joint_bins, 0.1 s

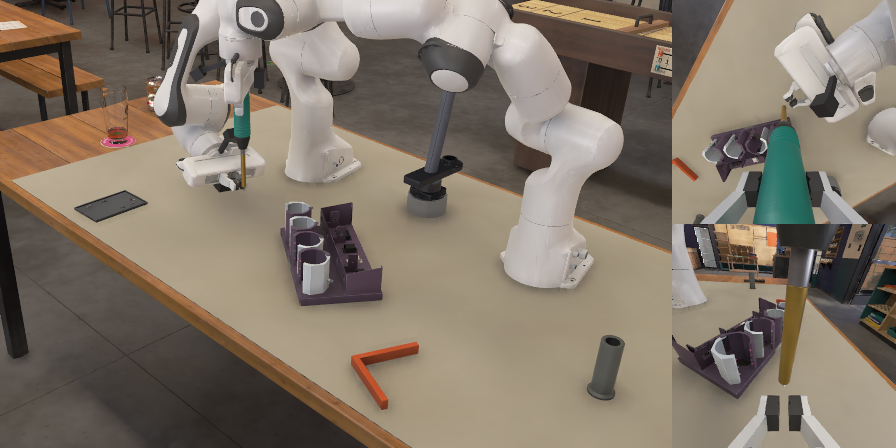R joints 10 16 -16 153 93 80 8, 429 -224 122, 17 96 -24, 98 -16 8, 7. L joints 6 44 70 87 -42 79 29, 433 -200 319, 0 0 -100, -76 -64 0, 36. Camera 1479 1068 888, -65 -61 -46, -70 72 4

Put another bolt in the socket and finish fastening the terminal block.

127 123 124 128 118 121 108 36 127 128 128 129 128 128 128 84
